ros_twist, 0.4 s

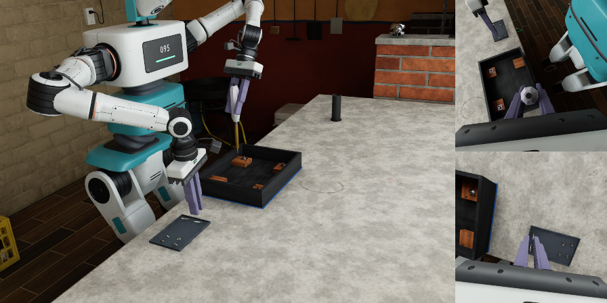R 426 -291 50, -1 16 -99, 9 -98 -16, 12. L 334 96 203, -9 -43 -90, -98 21 -1, 28. Base. Camera 1050 -1151 637, -48 80 -38, 87 49 -5

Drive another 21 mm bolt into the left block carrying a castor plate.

right_twist: {linear: {x: 0.001, y: -0.003, z: -0.010}, angular: {x: -0.04, y: 0.01, z: -0.03}}
right_gripper: {position: 0.012}
left_twist: {linear: {x: 0.000, y: 0.000, z: -0.014}, angular: {x: 0.00, y: 0.00, z: 0.00}}
left_gripper: {position: 0.000}
cmd_vel: {linear: {x: 0.000, y: 0.000}, angular: {z: 0.000}}
